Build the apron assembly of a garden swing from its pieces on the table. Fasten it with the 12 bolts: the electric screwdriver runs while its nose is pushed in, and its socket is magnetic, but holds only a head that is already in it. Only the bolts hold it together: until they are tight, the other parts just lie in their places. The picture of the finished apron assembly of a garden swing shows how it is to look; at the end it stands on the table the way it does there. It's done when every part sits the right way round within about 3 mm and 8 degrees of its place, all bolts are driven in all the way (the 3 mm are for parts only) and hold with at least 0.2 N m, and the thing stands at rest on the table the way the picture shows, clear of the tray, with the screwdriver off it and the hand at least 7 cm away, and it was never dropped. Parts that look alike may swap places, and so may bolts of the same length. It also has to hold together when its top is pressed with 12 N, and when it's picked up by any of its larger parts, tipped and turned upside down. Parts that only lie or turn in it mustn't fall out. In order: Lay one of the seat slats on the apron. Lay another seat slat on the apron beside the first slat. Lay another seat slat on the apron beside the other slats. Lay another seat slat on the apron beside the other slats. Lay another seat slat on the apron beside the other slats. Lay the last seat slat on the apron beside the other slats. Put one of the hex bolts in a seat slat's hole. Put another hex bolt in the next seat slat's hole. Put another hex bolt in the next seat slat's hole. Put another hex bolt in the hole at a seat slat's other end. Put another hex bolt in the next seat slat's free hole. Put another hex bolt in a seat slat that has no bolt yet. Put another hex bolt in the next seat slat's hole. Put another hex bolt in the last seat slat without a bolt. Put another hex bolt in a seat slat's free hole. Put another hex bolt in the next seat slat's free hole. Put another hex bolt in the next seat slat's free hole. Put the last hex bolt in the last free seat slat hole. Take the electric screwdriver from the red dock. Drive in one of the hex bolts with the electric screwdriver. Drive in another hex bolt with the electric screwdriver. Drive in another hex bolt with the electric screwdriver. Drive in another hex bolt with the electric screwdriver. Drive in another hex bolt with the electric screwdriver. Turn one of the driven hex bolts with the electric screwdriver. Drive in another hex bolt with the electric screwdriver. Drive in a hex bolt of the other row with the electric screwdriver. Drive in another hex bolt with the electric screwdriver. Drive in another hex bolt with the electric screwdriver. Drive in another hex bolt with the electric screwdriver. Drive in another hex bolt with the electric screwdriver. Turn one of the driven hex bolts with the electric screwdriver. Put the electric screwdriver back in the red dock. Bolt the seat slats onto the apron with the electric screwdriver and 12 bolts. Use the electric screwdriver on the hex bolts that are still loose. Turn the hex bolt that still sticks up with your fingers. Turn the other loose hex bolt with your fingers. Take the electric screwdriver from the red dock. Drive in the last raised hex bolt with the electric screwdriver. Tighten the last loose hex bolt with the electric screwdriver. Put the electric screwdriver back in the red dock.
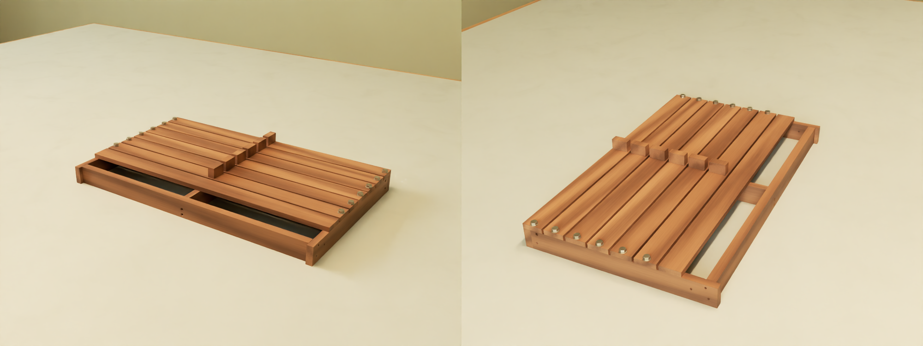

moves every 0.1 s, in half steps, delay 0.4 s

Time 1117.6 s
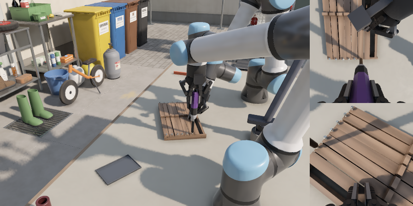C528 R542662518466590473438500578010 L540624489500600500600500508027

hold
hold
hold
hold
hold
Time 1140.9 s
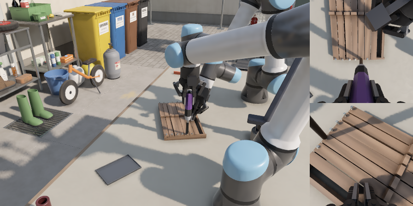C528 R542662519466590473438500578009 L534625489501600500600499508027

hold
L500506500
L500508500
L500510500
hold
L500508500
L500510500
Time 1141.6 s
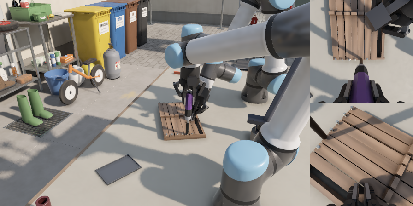C528 R542662519466590473438500578009 L534626489501600500600499508027

hold
L499510498
hold
L500512500
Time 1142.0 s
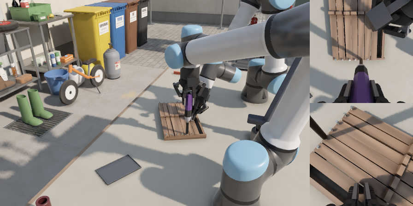C528 R542662519466590473438500578009 L534626489501600500600499508027

hold
hold
hold
L501512497
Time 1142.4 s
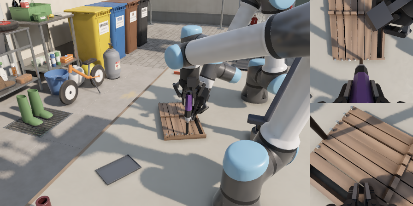C528 R542662519466590473438500578009 L533627489501600500600499508027

hold
hold
L500512500
hold
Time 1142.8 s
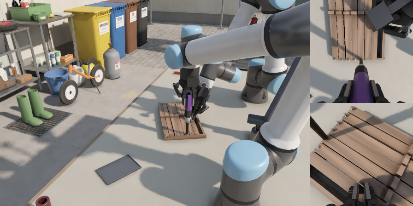C528 R542662519466590473438500578009 L533627489501600500600499508027

hold
hold
L500512500
hold
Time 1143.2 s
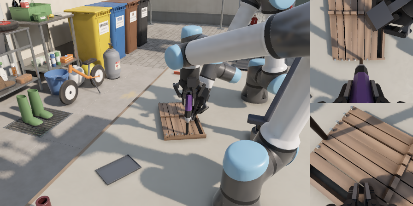C528 R542662519466590473438500578009 L533627489501600500600499508027

hold
L501512497
hold
hold
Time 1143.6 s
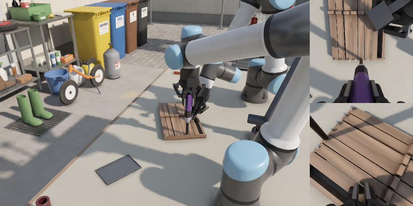C528 R542662519466590473438500578009 L533627489501600500600499508027

L500512500
hold
hold
hold
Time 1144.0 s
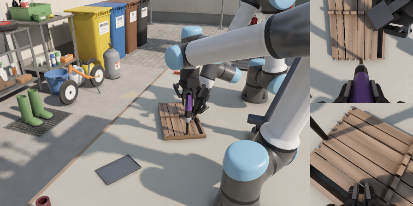C528 R542662519466590473438500578009 L533627489501600500600499508027

hold
hold
L500512500
hold
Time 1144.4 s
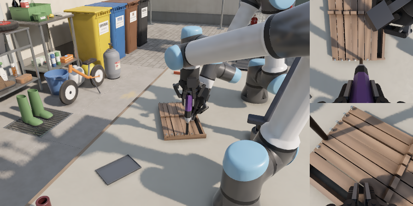C528 R542662519466590473438500578009 L533627489501600500600499508027

hold
L501512497
hold
hold
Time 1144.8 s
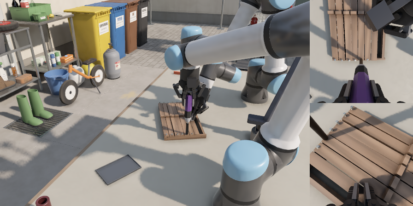C528 R542662519466590473438500578009 L533627489501600500600499508027

hold
hold
L500512500
hold
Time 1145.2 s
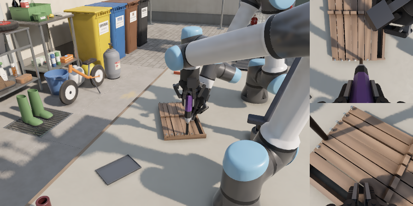C528 R542662519466590473438500578009 L533628489501600500600499508027

hold
hold
hold
hold
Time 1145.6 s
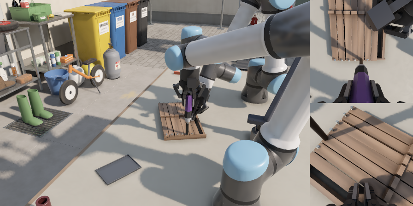C528 R542662519466590473438500578009 L533628489501600500600499508027

hold
hold
hold
hold
hold
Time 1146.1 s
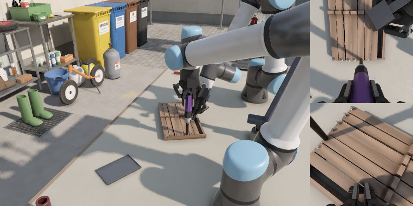C528 R542662519466590473438500578009 L533628489501600500600499508027

hold
hold
hold
hold
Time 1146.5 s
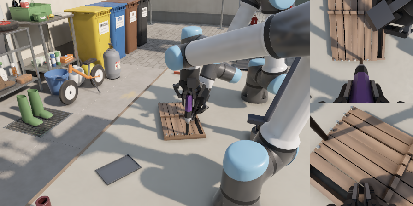C528 R542662519466590473438500578009 L533628489501600500600499508027

hold
hold
hold
hold
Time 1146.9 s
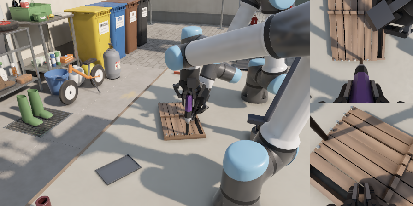C528 R542662519466590473438500578009 L533628489501600500600499508027

hold
hold
hold
hold
hold
